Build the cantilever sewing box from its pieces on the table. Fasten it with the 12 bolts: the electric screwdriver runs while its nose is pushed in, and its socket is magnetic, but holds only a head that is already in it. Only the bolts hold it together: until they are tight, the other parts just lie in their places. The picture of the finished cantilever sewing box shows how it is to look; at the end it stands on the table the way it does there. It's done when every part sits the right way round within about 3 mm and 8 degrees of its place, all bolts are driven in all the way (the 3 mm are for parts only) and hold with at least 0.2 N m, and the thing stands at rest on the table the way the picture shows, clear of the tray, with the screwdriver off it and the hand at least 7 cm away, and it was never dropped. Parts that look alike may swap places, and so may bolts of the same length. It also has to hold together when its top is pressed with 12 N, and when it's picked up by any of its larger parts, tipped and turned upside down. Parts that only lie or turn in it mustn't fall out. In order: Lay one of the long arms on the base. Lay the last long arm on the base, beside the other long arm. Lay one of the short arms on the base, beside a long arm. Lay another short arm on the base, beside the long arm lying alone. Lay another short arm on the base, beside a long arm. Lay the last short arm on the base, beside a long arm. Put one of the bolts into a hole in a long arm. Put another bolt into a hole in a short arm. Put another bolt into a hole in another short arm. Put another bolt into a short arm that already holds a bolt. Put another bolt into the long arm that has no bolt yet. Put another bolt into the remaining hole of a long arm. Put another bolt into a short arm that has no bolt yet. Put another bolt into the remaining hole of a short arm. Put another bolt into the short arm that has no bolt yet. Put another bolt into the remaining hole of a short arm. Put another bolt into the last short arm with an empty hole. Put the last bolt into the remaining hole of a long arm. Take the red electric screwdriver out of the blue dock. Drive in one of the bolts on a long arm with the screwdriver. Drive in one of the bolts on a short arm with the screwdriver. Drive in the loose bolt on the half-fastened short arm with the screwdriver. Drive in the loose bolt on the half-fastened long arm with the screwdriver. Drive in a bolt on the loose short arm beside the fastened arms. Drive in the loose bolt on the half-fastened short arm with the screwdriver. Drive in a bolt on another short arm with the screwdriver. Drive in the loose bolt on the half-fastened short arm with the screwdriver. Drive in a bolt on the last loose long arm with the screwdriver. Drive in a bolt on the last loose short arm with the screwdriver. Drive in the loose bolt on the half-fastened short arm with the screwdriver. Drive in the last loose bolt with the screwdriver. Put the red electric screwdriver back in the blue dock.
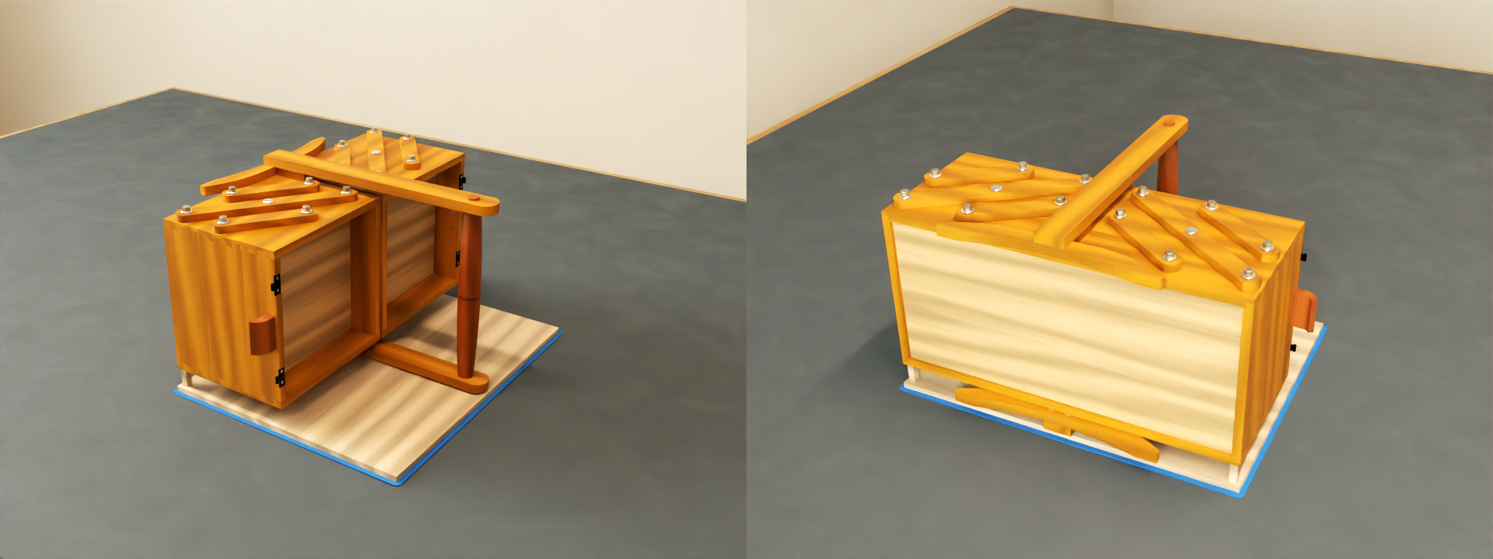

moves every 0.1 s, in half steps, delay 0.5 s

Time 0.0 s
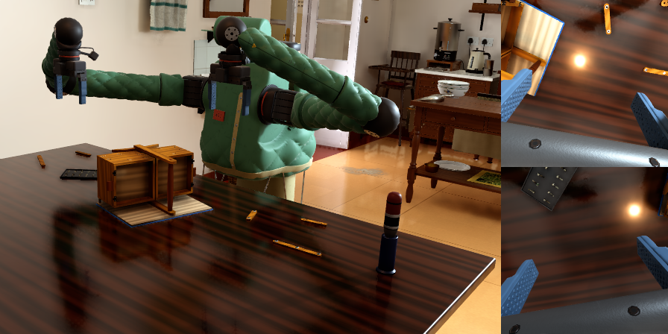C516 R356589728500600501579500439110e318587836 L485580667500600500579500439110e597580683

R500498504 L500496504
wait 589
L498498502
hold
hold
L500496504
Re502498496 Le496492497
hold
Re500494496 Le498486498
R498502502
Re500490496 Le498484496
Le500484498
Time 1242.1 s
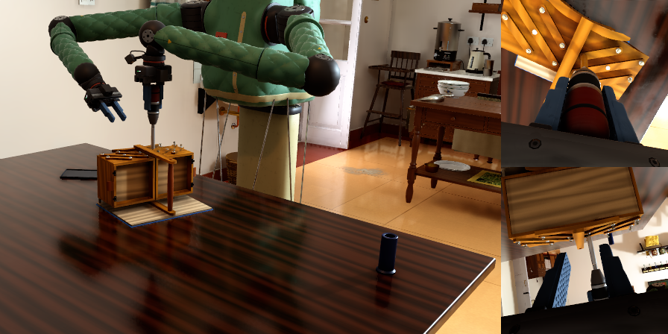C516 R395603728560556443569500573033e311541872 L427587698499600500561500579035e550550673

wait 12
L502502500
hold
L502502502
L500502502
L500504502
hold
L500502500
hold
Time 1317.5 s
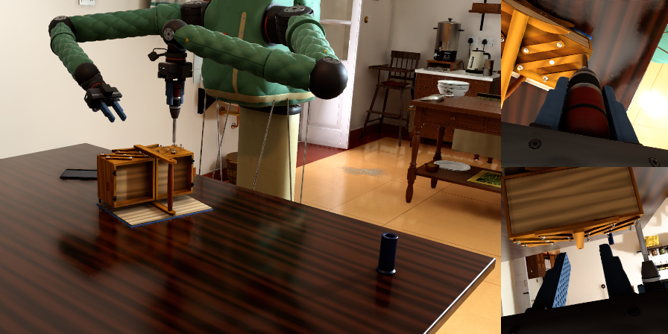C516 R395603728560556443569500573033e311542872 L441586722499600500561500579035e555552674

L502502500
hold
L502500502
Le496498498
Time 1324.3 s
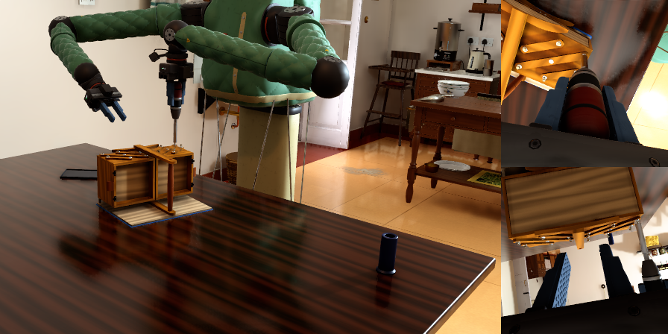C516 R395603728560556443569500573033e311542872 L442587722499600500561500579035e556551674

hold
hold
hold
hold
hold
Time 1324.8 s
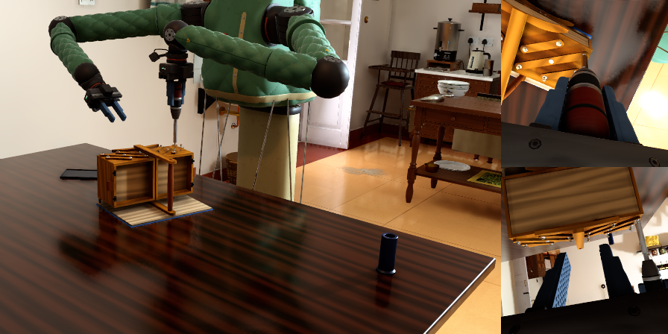C516 R395603728560556443569500573033e311542872 L442587722499600500561500579035e556551674

hold
hold
hold
hold
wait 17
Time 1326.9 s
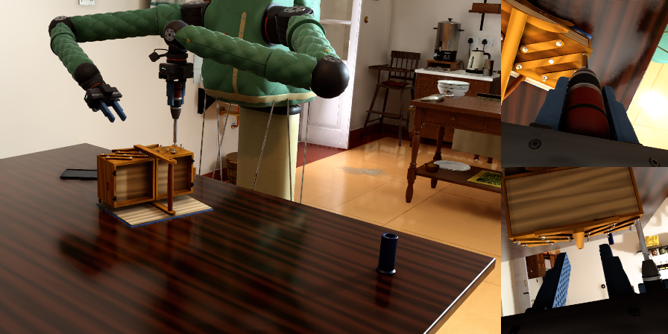C516 R395603728560556443569500573033e311542872 L442587722499600500561500579035e556551674

hold
hold
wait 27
L502502502
hold
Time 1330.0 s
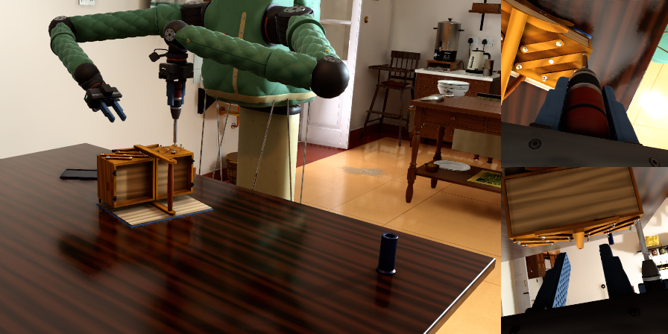C516 R395603728560556443569500573033e311542872 L442587722499600500561500579035e556551674

L502502502
L502504502
hold
L500502502
hold
L500502502
L502502500
hold
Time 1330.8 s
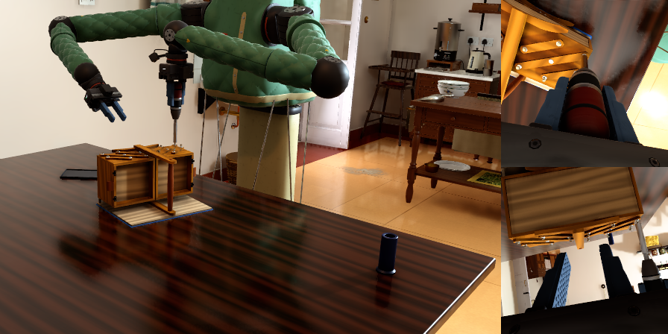C516 R395603728560556443569500573033e311542872 L442587722499600500561500579035e556552674

L504502500
hold
L504502502
hold
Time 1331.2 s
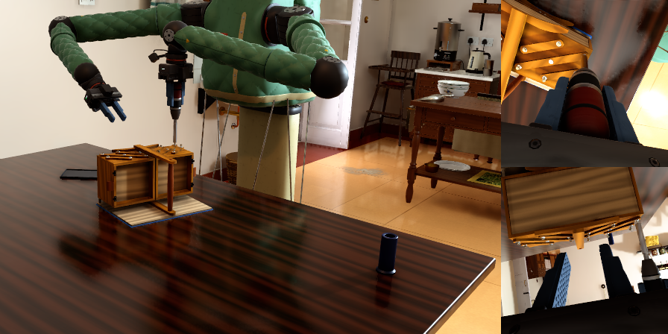C516 R395603728560556443569500573033e311542872 L441587722500600500561500579035e556552674

L502502504
hold
L502502502
L502504500
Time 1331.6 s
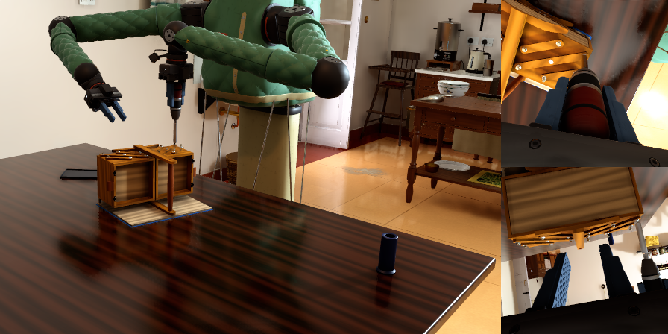C516 R395603728560556443569500573033e311542872 L442587722499600501561500579035e556552674

hold
hold
hold
L502502502
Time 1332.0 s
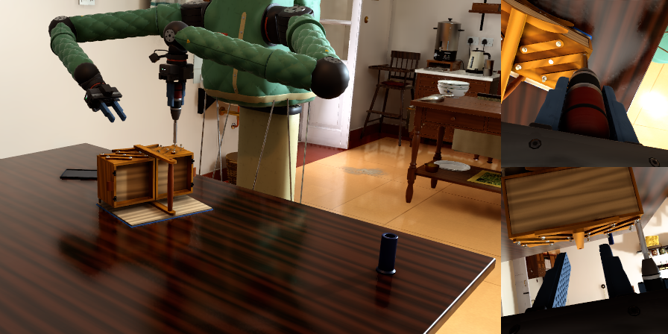C516 R395603728560556443569500573033e311542872 L442587722499600500561500579035e556552674

hold
L500504502
hold
hold
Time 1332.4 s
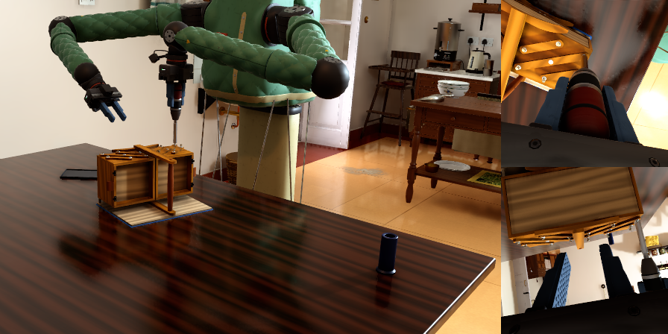C516 R395603728560556443569500573033e311542872 L442588722499600500561500579035e556552674

L502502502
hold
hold
hold
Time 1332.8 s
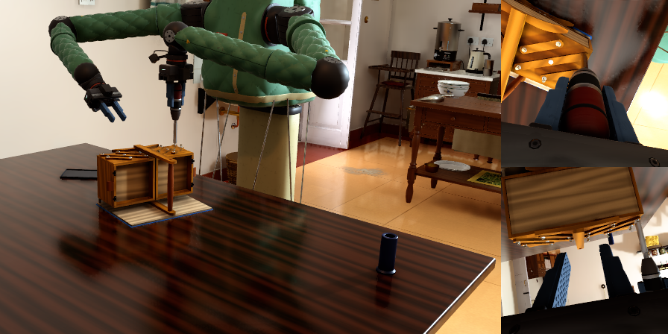C516 R395603728560556443569500573033e311542872 L442588722500600500561500579035e556552674

L502504502
hold
hold
hold
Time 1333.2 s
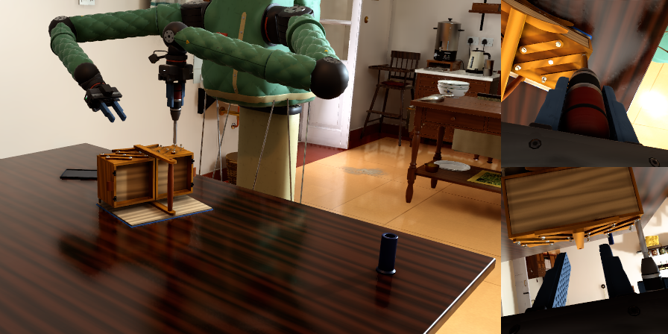C516 R395603728560556443569500573033e311542872 L442588722500600500561500579035e556552674

L502504500
hold
hold
L502504502
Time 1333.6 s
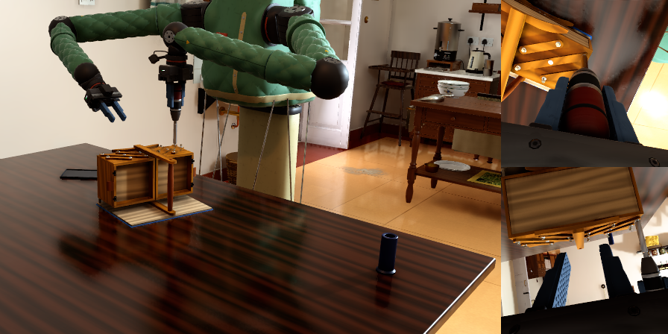C516 R395603728560556443569500573033e311542872 L442588722500600500561500579035e556552674

hold
hold
hold
hold
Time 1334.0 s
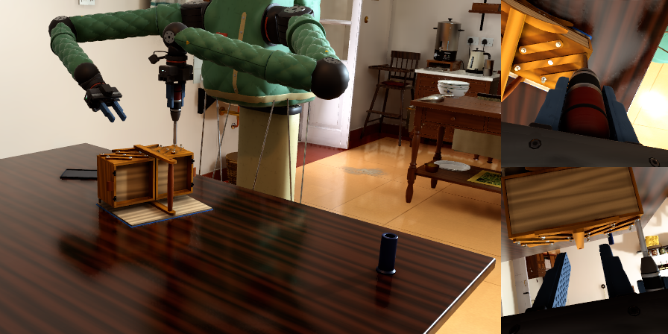C516 R395603728560556443569500573033e311542872 L442588722500600501561500579035e556552674

hold
hold
hold
hold
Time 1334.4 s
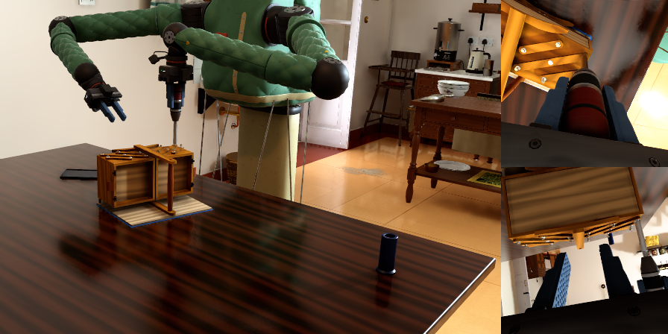C516 R395603728560556443569500573033e311542872 L442588722500600500561500579035e556552674

L502504502
hold
hold
hold
